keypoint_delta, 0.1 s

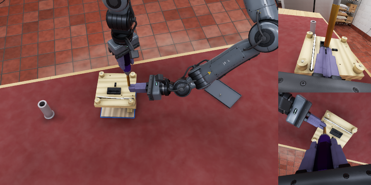R -74 743 614, 1 100 0, -80 1 -60, 29. L -62 909 614, -97 20 13, 14 0 99, 1. Base. Camera 1078, -3 84 55, 100 4 0

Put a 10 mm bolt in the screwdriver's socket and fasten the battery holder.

R500500500499500478501500520 L500500500499499496501499504 B500500500
